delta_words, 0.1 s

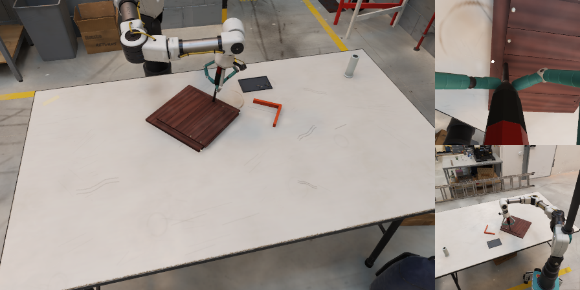R 3 926 1125, -21 98 5, -84 -16 -51, 18, tips 0 -16 166, 10 7 166, -16 7 166. Base. Camera 1783, 1 76 66, 100 -1 0

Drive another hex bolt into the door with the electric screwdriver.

R right 11 up 1 tipaway 3 tipleft 10 close 15t500513493i490498494m513484489 B500500500
